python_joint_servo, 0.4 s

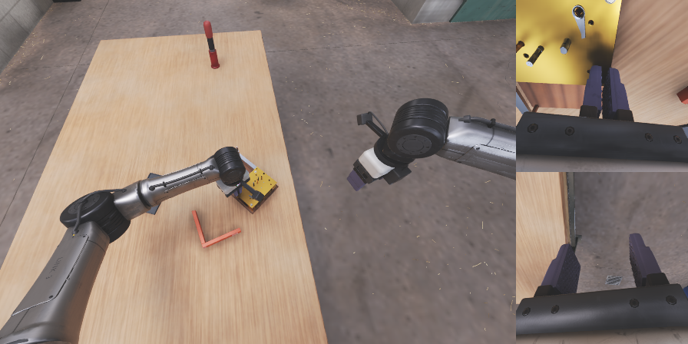R joints 102 55 -103 119 95 -84 -145, 451 -251 271, 0 0 -100, 46 -89 0, 60. L joints 56 26 -76 95 60 -90 108, 496 90 56, 0 0 -100, -69 73 0, 6. Torso joints 334. Base. Head 2 62. Camera 224 2 704, 47 2 -88, 3 -100 0
right.servo_j([1.789, 0.964, -1.805, 2.077, 1.656, -1.464, -2.525])
right.gripper.move(0.060)
left.servo_j([0.982, 0.460, -1.331, 1.659, 1.050, -1.575, 1.891])
left.gripper.move(0.006)
torso.move(0.334)
base.move(0.000, 0.000, 0.000)
head.move(0.035, 1.083)

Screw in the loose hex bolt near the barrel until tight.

right.servo_j([1.788, 0.964, -1.806, 2.076, 1.655, -1.463, -2.525])
left.servo_j([1.078, 0.473, -1.466, 1.654, 1.124, -1.486, 0.982])
head.move(0.032, 1.082)
